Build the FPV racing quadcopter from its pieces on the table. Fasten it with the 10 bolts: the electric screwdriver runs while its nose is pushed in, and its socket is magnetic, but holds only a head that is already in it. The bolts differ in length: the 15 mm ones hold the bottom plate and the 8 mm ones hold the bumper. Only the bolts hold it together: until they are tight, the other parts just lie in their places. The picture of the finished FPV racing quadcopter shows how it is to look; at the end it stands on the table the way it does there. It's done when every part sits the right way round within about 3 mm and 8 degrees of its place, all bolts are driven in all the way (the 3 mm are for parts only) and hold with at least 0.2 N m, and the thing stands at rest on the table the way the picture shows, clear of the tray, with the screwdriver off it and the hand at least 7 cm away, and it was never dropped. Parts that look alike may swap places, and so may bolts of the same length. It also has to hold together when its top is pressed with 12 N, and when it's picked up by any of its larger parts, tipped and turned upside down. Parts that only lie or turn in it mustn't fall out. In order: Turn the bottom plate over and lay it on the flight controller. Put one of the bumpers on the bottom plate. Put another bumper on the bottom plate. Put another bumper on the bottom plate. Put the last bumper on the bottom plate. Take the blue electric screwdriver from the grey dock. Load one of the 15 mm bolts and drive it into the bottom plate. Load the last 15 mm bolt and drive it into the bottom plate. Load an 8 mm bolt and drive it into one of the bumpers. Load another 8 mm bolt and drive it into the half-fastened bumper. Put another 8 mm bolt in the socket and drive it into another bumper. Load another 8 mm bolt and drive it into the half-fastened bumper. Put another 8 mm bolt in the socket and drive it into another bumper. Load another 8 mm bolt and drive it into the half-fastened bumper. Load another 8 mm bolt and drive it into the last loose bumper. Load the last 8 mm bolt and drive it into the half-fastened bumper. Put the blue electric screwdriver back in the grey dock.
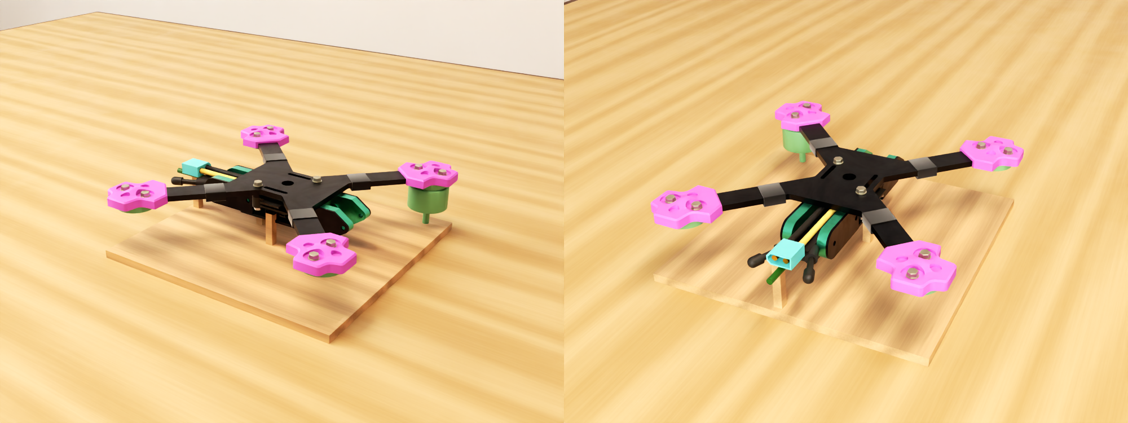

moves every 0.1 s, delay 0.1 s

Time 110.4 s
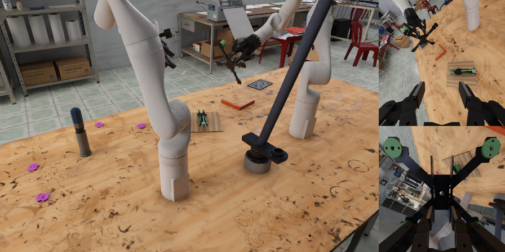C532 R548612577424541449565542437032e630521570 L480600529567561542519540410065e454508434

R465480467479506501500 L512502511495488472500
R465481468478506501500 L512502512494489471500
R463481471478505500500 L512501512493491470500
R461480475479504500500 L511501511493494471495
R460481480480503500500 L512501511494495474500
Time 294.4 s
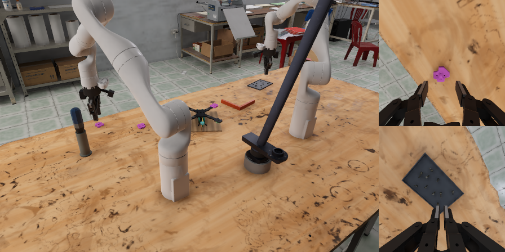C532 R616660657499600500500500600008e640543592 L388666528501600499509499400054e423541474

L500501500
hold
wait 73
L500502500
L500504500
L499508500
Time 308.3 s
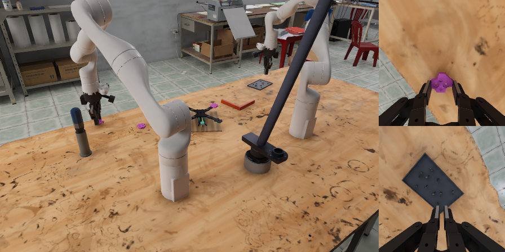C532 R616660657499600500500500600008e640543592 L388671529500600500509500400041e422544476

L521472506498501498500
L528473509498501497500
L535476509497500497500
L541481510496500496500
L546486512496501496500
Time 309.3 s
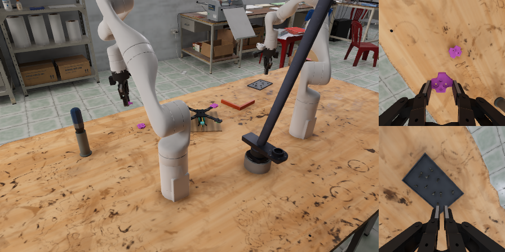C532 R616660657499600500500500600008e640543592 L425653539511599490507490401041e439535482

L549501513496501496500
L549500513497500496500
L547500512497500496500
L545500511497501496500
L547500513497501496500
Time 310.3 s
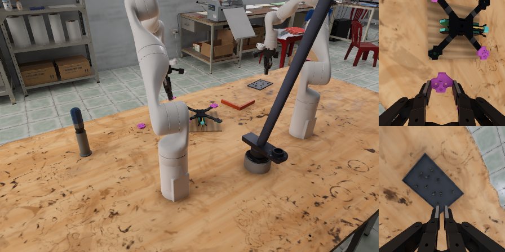C532 R616660657499600500500500600008e640543592 L475653553523595479503478403041e457543499

L524507506
L517509505499500499500
L510509503
L504508500
L501505500
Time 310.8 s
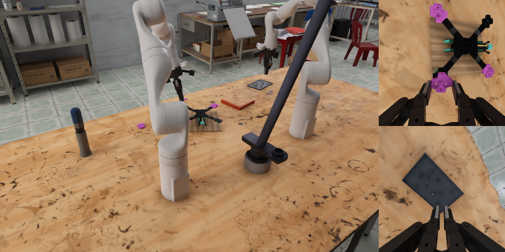C532 R616660657499600500500500600008e640543592 L487657556525594476502475403041e462549504

L500504500
hold
hold
hold
hold
hold
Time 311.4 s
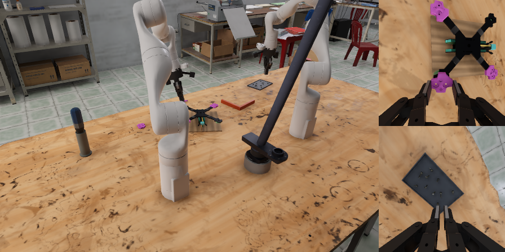C532 R616660657499600500500500600008e640543592 L487659556525594477502475403041e462549504

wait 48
L500501500
L500503500500500499500
L500505499
L500506499
L501506500
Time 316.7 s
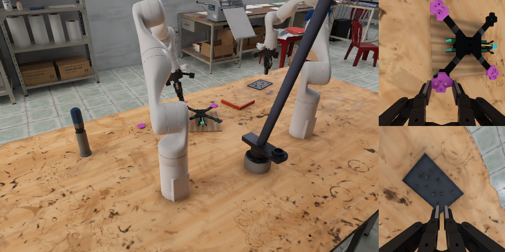C532 R616660657499600500500500600008e640543592 L487660556526594476502475403041e461550505

L500506501
L500505500
L501503500500500499500
L501502499
L501502499
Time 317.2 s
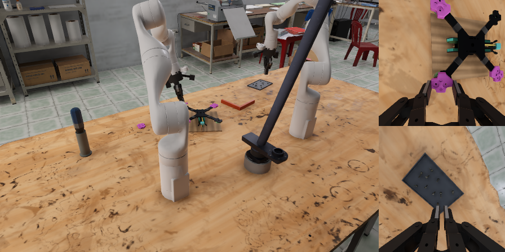C532 R616660657499600500500500600008e640543592 L488663556527593476502475403041e461551505

L502500498
hold
L501499499
L500500498
hold
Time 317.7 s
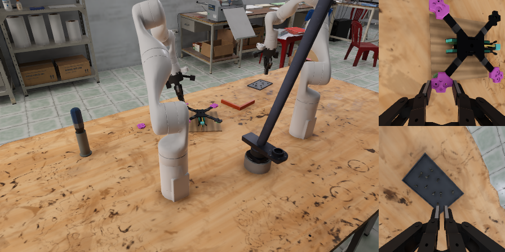C532 R616660657499600500500500600008e640543592 L488663555527593476502475403041e461551505

L501500499
hold
L502500500501500501500
L502501499503500503500
L503501499504500505500
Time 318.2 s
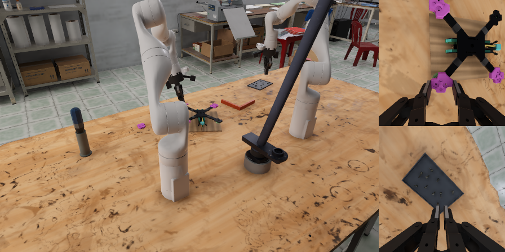C532 R616660657499600500500500600008e640543592 L488663555526594478502476403041e461550505

L503501499506500506500
L503501499507500507500
L502502498507500508500
L502502499506500507500
L502502499505500506500
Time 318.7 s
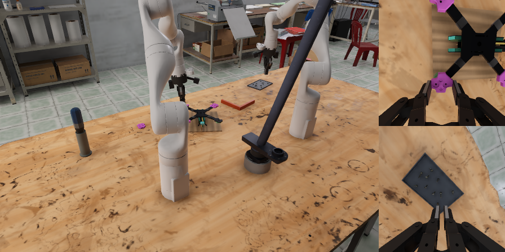C532 R616660657499600500500500600008e640543592 L489664554513598489505488401041e468541500

L502501499505500505500
L502501499505500505500
L502501500504500504500
L502501500504500503500
L501501500503500503500
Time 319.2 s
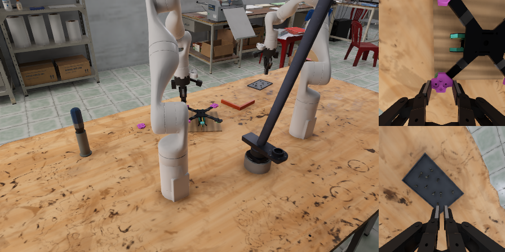C532 R616660657499600500500500600008e640543592 L489665554504600497506497400041e474536496

hold
L500501501501500501500
L500500501
hold
hold
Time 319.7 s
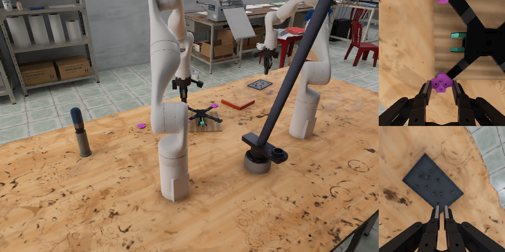C532 R616660657499600500500500600008e640543592 L489665554502600500505499400041e477534495

hold
hold
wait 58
L500500500500500500509
hold
L500500500500500500515
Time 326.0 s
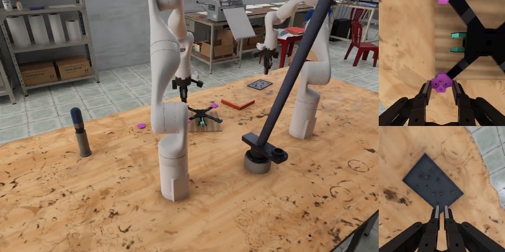C532 R616660657499600500500500600008e640543592 L489665554502600500506500400041e477534495

L500500500500500500511
hold
hold
hold
L500498500
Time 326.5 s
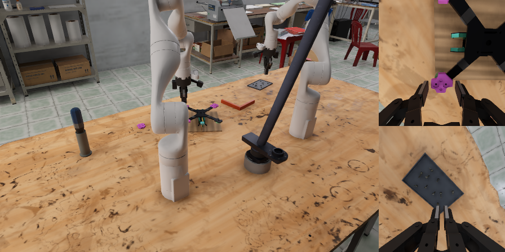C532 R616660657499600500500500600008e640543592 L489665554502600500506500400052e477534495

L499494500
L498489499500499500500e503494494
L495486498500497500500
L491484495500494500500
L484483491500491500500
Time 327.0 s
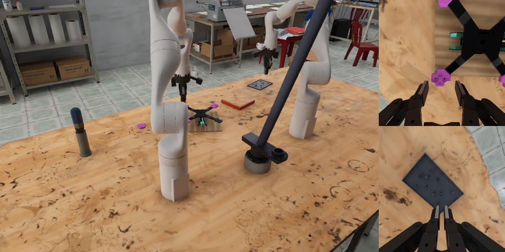C532 R616660657499600500500500600008e640543592 L488660554502600500509500400052e477532493

L478485487499487500500
L473488485499483500500
L466492482500478500500
L460496479500475500500
L460498478500475501500
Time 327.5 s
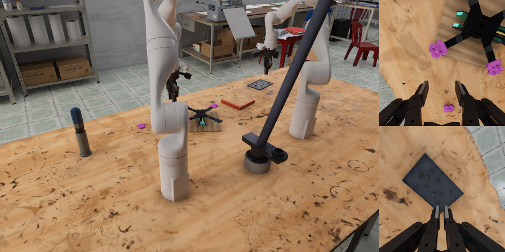C532 R616660657499600500500500600008e640543592 L474654546501600500539499408052e474525485

L461499478500475501505
L463500477499475500500
L461503476499475500500
L461506478500475500500
L462511479500476500497
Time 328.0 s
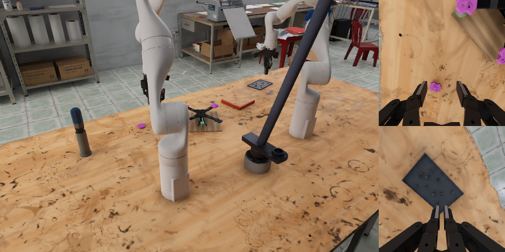C532 R616660657499600500500500600008e640543592 L453654533501600500576499435057e468521478

L468514483500479501500
L477516487500483501500
L484517490500488500500e497506508
L488516493500492500500
L494514496500496501500
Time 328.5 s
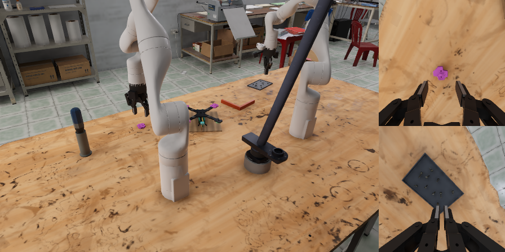C532 R616660657499600500500500600008e640543592 L439662525501600500593499463054e463523478

L497510499500498501500
L500506500
hold
L501500500500500500500
L501500500
hold
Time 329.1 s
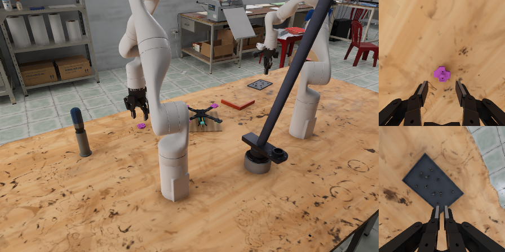C532 R616660657499600500500500600008e640543592 L439666525500600500594500466054e462525481

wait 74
L500502500
L499505500
L499510499
L499513499
L500514499
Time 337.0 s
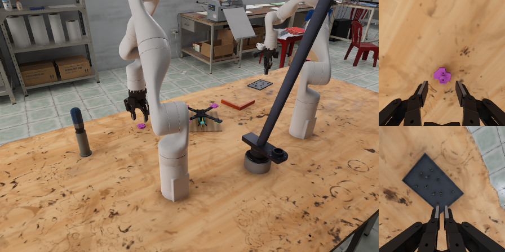C532 R616660657499600500500500600008e640543592 L438669525500600500594500466054e462526482

L500513499
L500512500500501500500
L500510500
L500506501
L500504500
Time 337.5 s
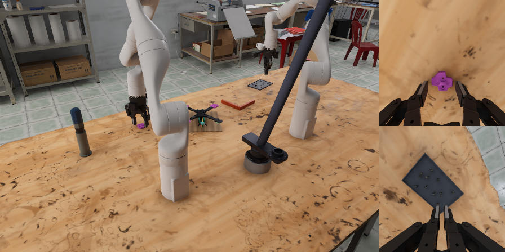C532 R616660657499600500500500600008e640543592 L438675525500600500594500465054e459529486

hold
hold
hold
L500500500500500500460
L500500500500500500460
L500500500500500500460
